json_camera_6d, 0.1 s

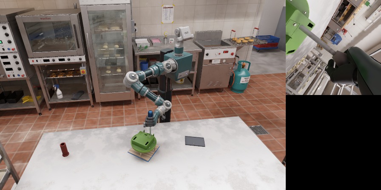R -8 193 1314, -98 18 -4, 15 62 -77, 0, tips 35 63 103, 20 36 69, 6 35 69, -9 31 65, -22 30 63. Base. Camera 1069, -2 -87 -50
{"arm": {"position": [-0.008, 0.193, 1.314], "rotation": [0.110, 0.764, 0.636, 0.147, 0.620, -0.771], "gripper": 0.000, "thumb": [0.035, 0.063, 0.103], "index": [0.020, 0.036, 0.069], "middle": [0.006, 0.035, 0.069], "ring": [-0.009, 0.031, 0.065], "little": [-0.022, 0.030, 0.063]}, "base": [0.000, 0.000, 0.000]}

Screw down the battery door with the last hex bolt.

{"arm": {"position": [-0.008, 0.193, 1.314], "rotation": [0.117, 0.763, 0.635, 0.147, 0.619, -0.771], "gripper": 0.000, "thumb": [0.034, 0.065, 0.102], "index": [0.021, 0.045, 0.055], "middle": [0.005, 0.047, 0.059], "ring": [-0.010, 0.044, 0.054], "little": [-0.021, 0.039, 0.047]}, "base": [0.000, 0.000, 0.000]}
